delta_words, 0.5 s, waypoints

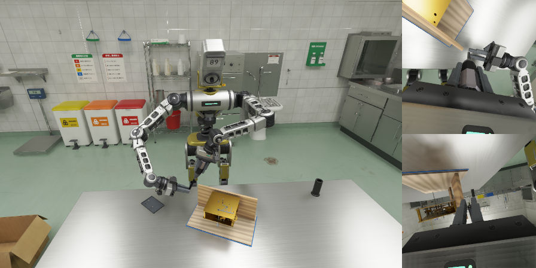R -80 792 910, 91 40 9, -10 0 99, 12. L -11 661 915, -40 91 -5, -91 -40 -9, 33. Base. Camera 1650, 0 44 90, 100 0 0

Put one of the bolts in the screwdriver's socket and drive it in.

R left 32 up 14 near 2 tipaway 0 L up 1 tipaway 0 close 10 B500500500
